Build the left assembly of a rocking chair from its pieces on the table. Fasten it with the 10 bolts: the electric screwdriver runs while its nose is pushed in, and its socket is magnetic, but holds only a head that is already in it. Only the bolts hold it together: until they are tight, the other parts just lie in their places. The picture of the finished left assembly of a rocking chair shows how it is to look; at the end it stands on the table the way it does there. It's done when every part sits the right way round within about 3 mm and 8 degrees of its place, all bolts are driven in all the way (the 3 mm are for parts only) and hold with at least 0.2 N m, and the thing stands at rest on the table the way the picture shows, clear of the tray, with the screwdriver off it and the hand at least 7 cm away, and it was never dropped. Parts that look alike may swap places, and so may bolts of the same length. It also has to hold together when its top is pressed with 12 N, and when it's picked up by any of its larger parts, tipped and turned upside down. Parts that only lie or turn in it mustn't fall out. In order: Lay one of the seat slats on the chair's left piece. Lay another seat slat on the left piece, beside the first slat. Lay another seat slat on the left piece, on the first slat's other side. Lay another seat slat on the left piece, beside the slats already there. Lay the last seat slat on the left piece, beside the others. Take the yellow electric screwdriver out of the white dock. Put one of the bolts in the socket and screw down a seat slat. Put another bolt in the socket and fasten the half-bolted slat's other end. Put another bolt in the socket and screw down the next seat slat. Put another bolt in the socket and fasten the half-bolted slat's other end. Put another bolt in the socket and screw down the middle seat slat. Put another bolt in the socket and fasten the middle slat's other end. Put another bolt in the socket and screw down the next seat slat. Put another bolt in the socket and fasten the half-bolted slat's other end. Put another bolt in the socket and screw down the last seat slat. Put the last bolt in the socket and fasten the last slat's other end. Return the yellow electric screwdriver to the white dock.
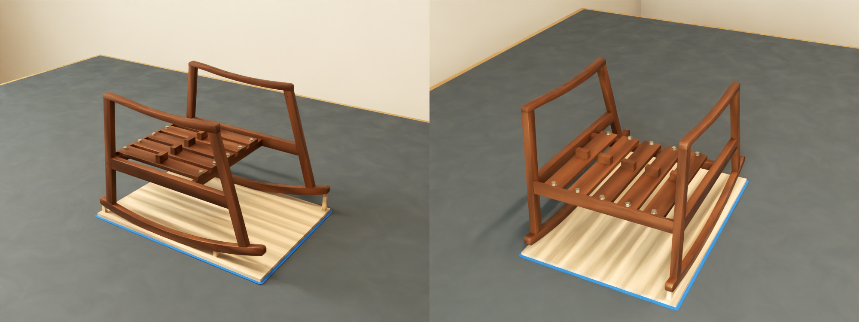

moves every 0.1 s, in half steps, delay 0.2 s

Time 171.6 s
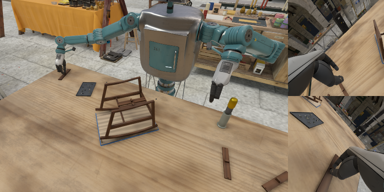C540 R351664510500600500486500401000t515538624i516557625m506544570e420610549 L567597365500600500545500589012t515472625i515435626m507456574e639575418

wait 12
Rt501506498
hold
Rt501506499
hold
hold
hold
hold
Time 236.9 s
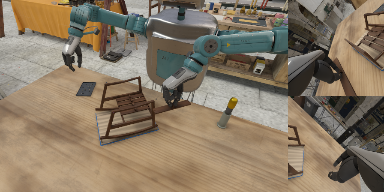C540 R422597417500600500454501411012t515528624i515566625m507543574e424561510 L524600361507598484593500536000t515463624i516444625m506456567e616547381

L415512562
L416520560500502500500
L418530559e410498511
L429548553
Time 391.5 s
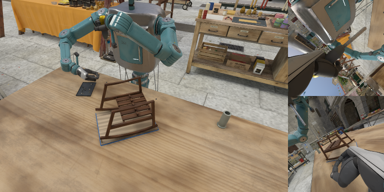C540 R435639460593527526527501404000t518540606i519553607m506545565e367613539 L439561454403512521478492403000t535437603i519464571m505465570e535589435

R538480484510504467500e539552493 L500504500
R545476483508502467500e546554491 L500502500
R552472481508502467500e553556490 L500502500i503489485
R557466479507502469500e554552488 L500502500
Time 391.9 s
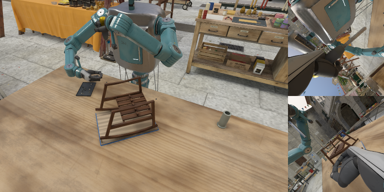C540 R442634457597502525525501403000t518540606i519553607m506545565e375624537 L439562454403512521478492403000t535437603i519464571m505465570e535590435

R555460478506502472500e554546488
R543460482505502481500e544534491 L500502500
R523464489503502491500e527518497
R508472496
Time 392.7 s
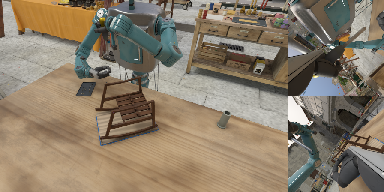C540 R455620452595478523523501403000t518540606i519553607m506545565e387634534 L439562454403512521478492403000t536437603i520465571m505465570e535590435

hold
hold
hold
hold
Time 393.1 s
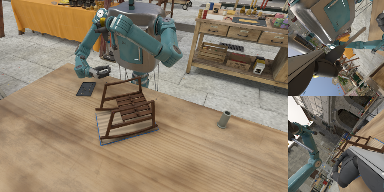C540 R455620452595478523523501403000t518540606i519553607m506545565e387634534 L439562454403512521478492403000t536437603i520465571m505465570e535590435

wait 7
Li501489485
hold
hold
hold
hold
Rt500503498
Li502489485
hold
hold
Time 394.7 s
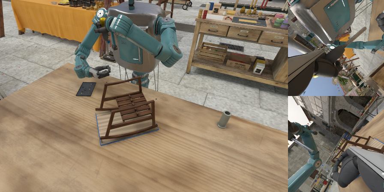C540 R455620452595478523523501403000t518540606i519553607m506545565e387634534 L439562454403512521478492403000t535437603i519464571m505465570e535590435

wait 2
R500500500498508499500 L500510500
R499500502498518499500 L500526500i503489485
R499500504500524500500 L502546501502500501500e516528504
R499500504501526498500 L501562503504500501500
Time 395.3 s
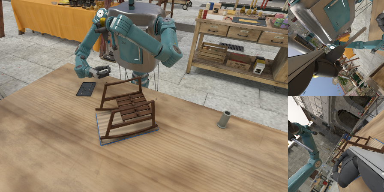C540 R456620452596478519519500402000t518540606i519553607m506545565e386635537 L439564454403512521478492403000t535437603i519464571m505465570e536592436

R499500502501524498500 L500564500e506552513
R499498502500520500500 L499550497
R499498502500514500500 L498532499500502500500
R500500500500508500500 L500518500
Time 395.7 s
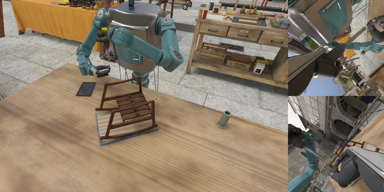C540 R455620451597477502502500400000t518540606i519553607m506545565e386637543 L439576453403510521478494403000t536437603i520465571m505465570e538601438

hold
hold
hold
L500500500i502489485
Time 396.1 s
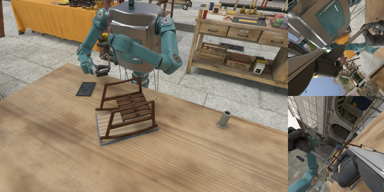C540 R455620451597478497497500400000t518540606i519553607m506545565e386638545 L439580453403510522478494403000t536437603i520465571m505465570e538603438

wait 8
Lm501488487
hold
hold
Li501489485
hold
hold
hold
Lm500488487
hold
hold
Li502489485
hold
hold
hold
Lm500488488
hold
hold
hold
Li503490485
R500498500
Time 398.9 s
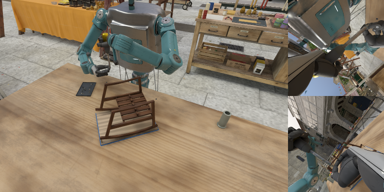C540 R455620451597478497497500400000t518540606i519553607m506545565e386638545 L439580453403510522478494403000t535437603i520464571m505465570e538603438

R500498500499500497500
R500496500
R501496498499500497500
R501496498499500497500
R501498498500500496500
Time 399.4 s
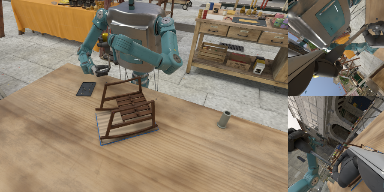C540 R455619451597476497497500400000t518540606i519553607m506545565e387638544 L439580453403510522478494403000t536437603i520465571m506465570e538603438

hold
R502496501501504498500 Li502489485
R499496502500506500500
R499498502
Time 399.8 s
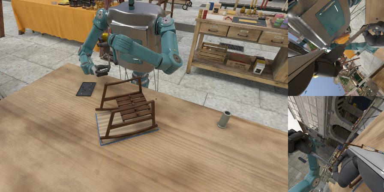C540 R455618451596474496496500400000t518540606i519553607m506545565e388639545 L439580453403510522478494403000t536437603i520465571m506465570e538603438

R497498501500504500500
R498498499500506500500
R501498498
R503500499500504500500
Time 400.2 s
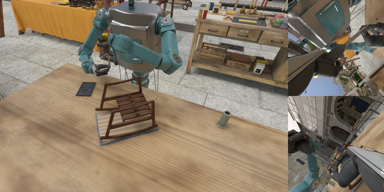C540 R455618451596474492492500400000t518540606i519553607m506545565e387639546 L439580453403510522478494403000t536437603i520465571m506465570e538603438

R503500499500504500500
R502500501500506500500 Li501489485
R501498503500506500500
R502498505500504500500
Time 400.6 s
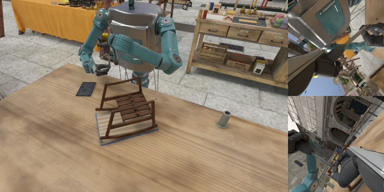C540 R455618450596474489489500401000t518540606i519553607m506545565e388640547 L439580453403510522478494403000t536437603i520465571m506465570e538603438

R500498504500504500500
R499500502500504500500
R498500499500504500500
R498498499500506500500
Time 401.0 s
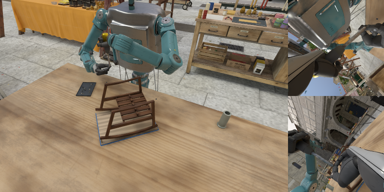C540 R455617451596474486485500401000t518540606i519553607m506545565e387640548 L439580453403510522478494403000t535437603i519464571m505465570e538603438

Li502490485m500489487
R501500498500504500500
R503500499500504500500
R502500501500506500500
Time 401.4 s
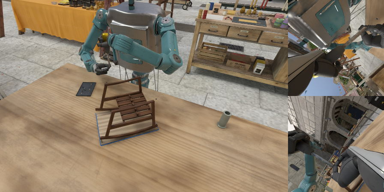C540 R455617451595474483482500402000t518540606i519553607m506545565e388640549 L439580453403510522478494403000t535437603i519465571m505465570e538603438

R501500503
R501502503500502500500 Li503489485
R500506500
R500512500
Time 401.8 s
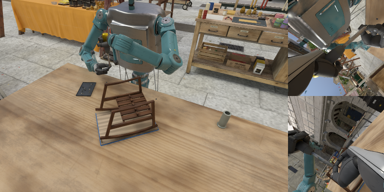C540 R456617451595474480479500402000t518540606i519553607m506545565e388641549 L439580453403510522478494403000t535437603i520465571m505466570e538603438

R500514500
R499514502
R500508500
R500506500t500501500 Lm500488488
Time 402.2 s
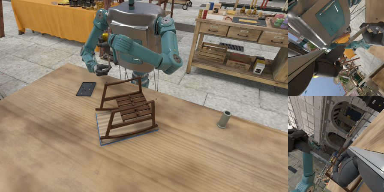C540 R455620451595474480479500402000t518541605i519553607m506545565e390642551 L439580453403510522478494403000t536437603i520465571m505466570e538603438

R500504500 Li502489485
R500500500
Rt500502499
Ri500498499
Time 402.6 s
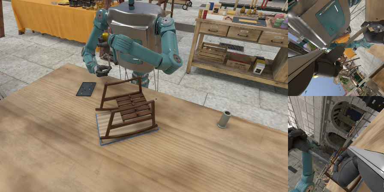C540 R455621451595474480479500402000t518541605i519552607m506545565e391643551 L439580453403510522478494403000t536437603i520465571m505465570e538603438

hold
hold
hold
hold
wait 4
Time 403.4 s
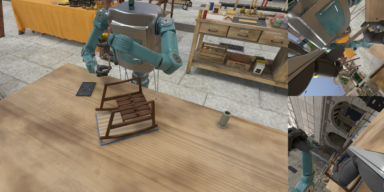C540 R455621451595474480479500402000t518541605i519552607m506545565e390643551 L439580453403510522478494403000t536437603i520465571m505465570e538603438

hold
Li501489485
hold
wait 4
Li502489485
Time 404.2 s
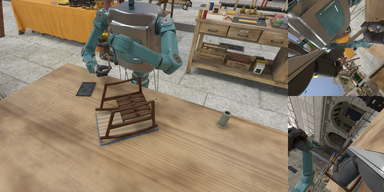C540 R455621451595474480479500402000t518541605i519552607m506545565e390643551 L439580453403510522478494403000t535437603i519464571m505465570e538603438

hold
hold
hold
Li503490485
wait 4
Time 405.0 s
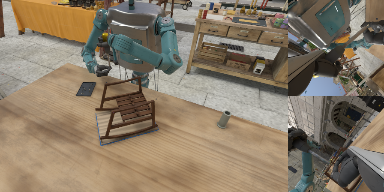C540 R455621451595474480479500402000t518541605i519552607m506545565e390643551 L439580453403510522478494403000t536437603i520465571m505465570e538603438

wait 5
Lm501488488
Li502489485
hold
hold
hold
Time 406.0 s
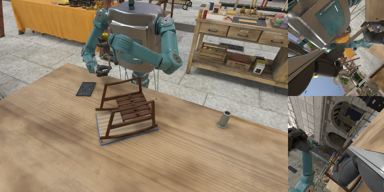C540 R455621451595474480479500402000t518541605i519552607m506545565e390643551 L439580453403510522478494403000t536437603i520464571m506465570e538603438

hold
hold
Lm500488487
hold
hold
Li501489485
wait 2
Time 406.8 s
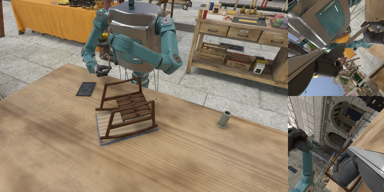C540 R455621451595474480479500402000t518541605i519552607m506545565e390643551 L439580453403510522478494403000t536437603i520465571m506465570e538603438

Lm500488488
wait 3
Li502490485
hold
hold
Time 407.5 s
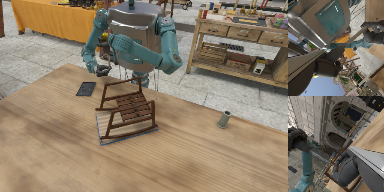C540 R455621451595474480479500402000t518541605i519552607m506545565e390643551 L439580453403510522478494403000t535437603i519465571m505465570e538603438

hold
hold
Li503490485
hold
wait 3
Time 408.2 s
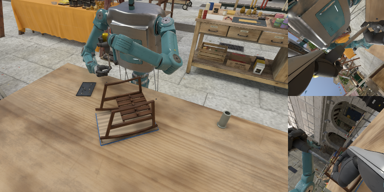C540 R455621451595474480479500402000t518541605i519552607m506545565e390643551 L439580453403510522478494403000t536437603i520465571m506465570e538603438

hold
hold
hold
Li502489485
hold
Lm500489487
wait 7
Li501489485
R490506503 L505492498
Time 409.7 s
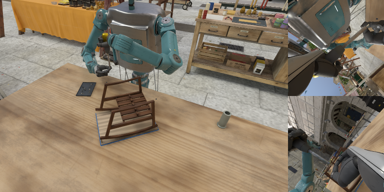C540 R455621451595474480479500402000t518541605i519552607m506545565e390643551 L439580453403510522478494403000t536437603i520465571m505465570e538603438

R473516509 L512482492m500488488
R453530517500502500500m500500501 L528474483
R435542525t500499500i500501500m500499503 L547472471
R423550529500502500500t499497501i499504501m500499504 L565472458
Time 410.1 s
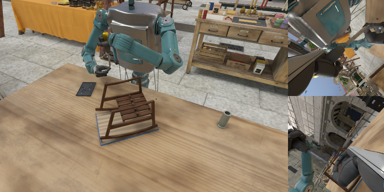C540 R452623452595474480479500402000t518541605i519552607m506545565e391644555 L441577452403510522478494403000t535437603i519465571m505465570e539602438

R417550529499504502500t499496501i499505501m500499507 L574474451500498500500i502489485e535498503
R415546528503504514500t500496501i500505501 L578478450500496500500
R417542527508504537500i500503500m500500505e432454532 L578486450
R426534521513502558500t500498500 L579490448501498498500e530502507
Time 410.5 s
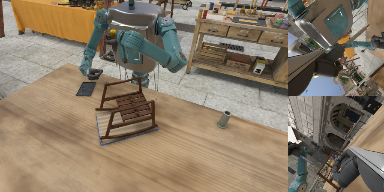C540 R435633458594476477477500403000t517538606i519556608m506543571e390644565 L454572443403510521479494402000t535437603i519465571m505465570e547601438

R438526517517502575500 L580494446501498498500i503490485
R448520515518502577500t500499500 L574500451501498498500
R459514512515502569500 L564508460
R468510512514502561500 L558514466498498499500
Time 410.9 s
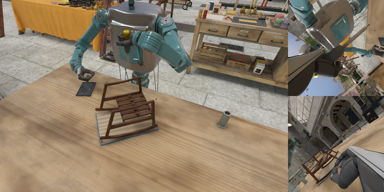C540 R421642462595522475475499403000t518536606i519558608m506543574e368623568 L471570432402510519481494402000t535437603i520465571m505465570e554600439

R471510510513500558500 L547524471e527500508
R471512510513500556500e477440487 L534538477
R473514509513502556500 L524548481501500498500
R469518510513504562500 L518560485
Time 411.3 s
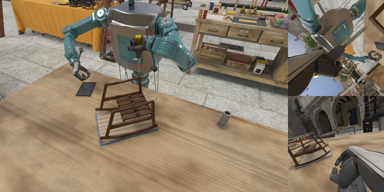C540 R413646465575562479475497403000t518535606i519558608m506543575e358605566 L483574425402510517482494402000t536437603i520465571m505465570e559601441

R461528513516502572500 L510578491
R452534514517502570500 L501586496e513534518
R451536512511502555500 L498578499
R462536511508502537500 L499562502
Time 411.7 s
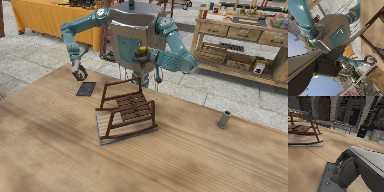C540 R404652468538592486475496403000t518535606i519558608m506543575e358603562 L486589422402509518482494402000t536437603i520465571m505465570e561607444

R478532507504500518500 L499542504
R492524504502500507500 L499524502
R499516502 L500514500i502489485
R500510500
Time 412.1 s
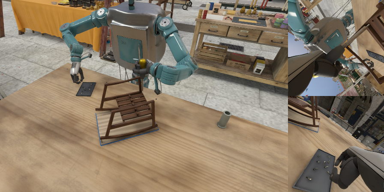C540 R396659470516598491475495403000t518535606i519558608m506543575e359605562 L485600423402509518482494402000t536437603i520465571m505465570e562612446

hold
L499500502
hold
hold
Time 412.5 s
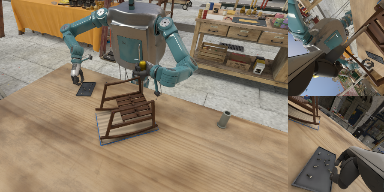C540 R396661470515598491475495403000t518535606i519558608m506543575e359606561 L486602423402510517482494402000t536437603i520465571m505465570e562612447

hold
hold
hold
hold
hold
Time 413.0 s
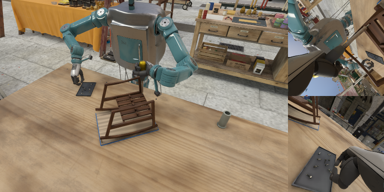C540 R396661470516598491475495403000t518535606i519558608m506543575e359606561 L485602423402510517482494402000t536437603i520465571m505465570e562612447

hold
hold
hold
Lm501488487
hold
hold
hold
hold
Lm500488488
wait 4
Li501489485
hold
hold
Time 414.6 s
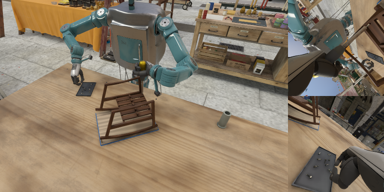C540 R396661470516598491475495403000t518535606i519558608m506543575e359606561 L485602423402510518482494402000t536437603i520465571m506465570e562612447

hold
L500502500503500499500
Li502489485
L500504500
hold
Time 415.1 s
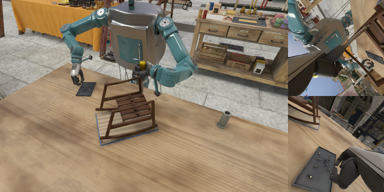C540 R396661470516598491475495403000t518535606i519558608m506543575e359606561 L485602423402510518482495402000t535437603i519465571m506465570e562612447

L500502500
hold
L500502500
Li503490485m500488488
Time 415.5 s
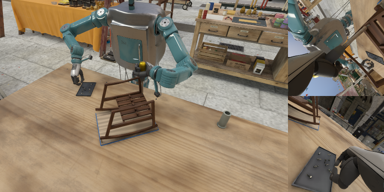C540 R396661470516598491475495403000t518535606i519558608m506543575e359606561 L485603423402510518482495402000t535437603i519465571m506465570e562613447

L500502500
L500502500
L500502500
L500502500
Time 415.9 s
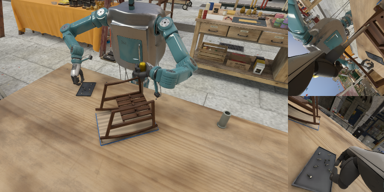C540 R396661470516598491475495403000t518535606i519558608m506543575e359606561 L485604423402510518482495402000t536437603i520465571m506465570e562613447

L500504500
hold
L500502500
L499502502
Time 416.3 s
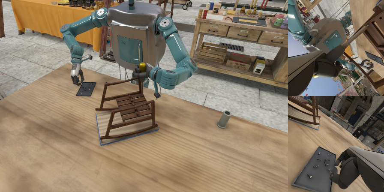C540 R396661470516598491475495403000t518535606i519558608m506543575e359606561 L485604423402510518482495402000t536437603i520465571m506465570e562613447

L499502502
L500502500
Li502489485e504494500
hold
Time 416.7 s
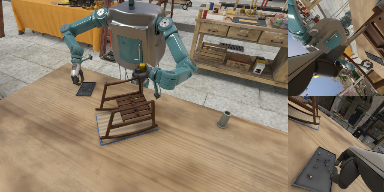C540 R396661470516598491475495403000t518535606i519558608m506543575e359606561 L485605423402510518482495402000t536437603i520465571m506465570e562613447

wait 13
L500502500
L500504500i501489485
L500506500
L500508500
hold
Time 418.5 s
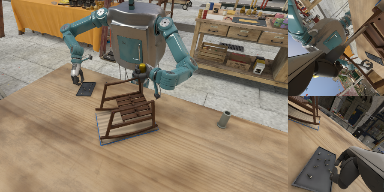C540 R396661470516598491475495403000t518535606i519558608m506543575e359606561 L485605423402510518482495402000t536437603i519465571m505465570e562613447

hold
L500506500i502489485
hold
hold
